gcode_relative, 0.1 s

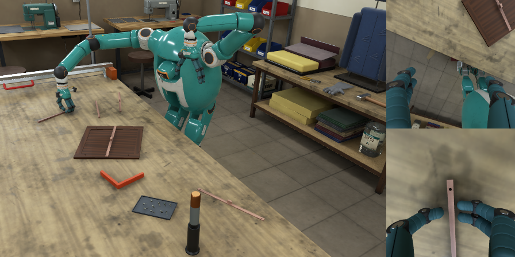R 546 -420 3, 0 0 -100, -3 100 0, 22, tips 0 -20 130, 12 19 131, -12 19 130. L 330 290 339, 0 0 -100, 0 -100 0, 126, tips 0 75 145, 12 -74 147, -12 -74 147. Base. Camera 1582 1236 890, -72 -52 -47, -61 79 5

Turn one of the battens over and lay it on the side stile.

T1 G91 G1 X0.0 Y0.0 Z-1.0 A0.0 B0.0 C0.0 S22.3
